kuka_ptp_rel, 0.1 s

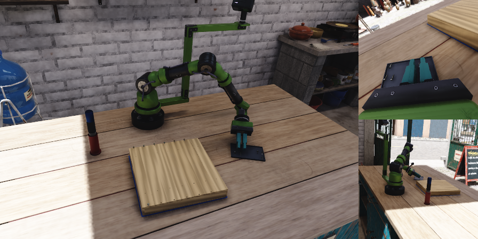R joints -46 58 24 92 -119 102 -65, 379 316 32, 78 -45 -44, -50 -87 0, 14. Camera 1088 -319 751, -76 35 -55, 39 92 5

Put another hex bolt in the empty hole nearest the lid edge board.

PTP_REL {A1 0.70, A2 0.74, A3 0.74, A4 -0.21, A5 -1.11, A6 0.53, A7 -0.02}
